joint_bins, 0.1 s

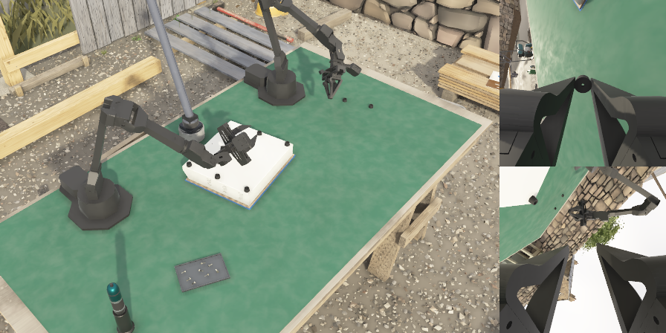R joints 44 19 111 119 59 -94, 327 1 198, -4 100 -1, -72 -2 69, 34. L joints -28 -17 143 57 63 -4, 336 446 122, 43 -62 -66, -65 29 -70, 18. Camera 1256 -977 1271, -51 53 -67, 73 69 -1

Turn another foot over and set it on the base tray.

129 129 128 132 126 126 129 141 128 131 141 128 127 54
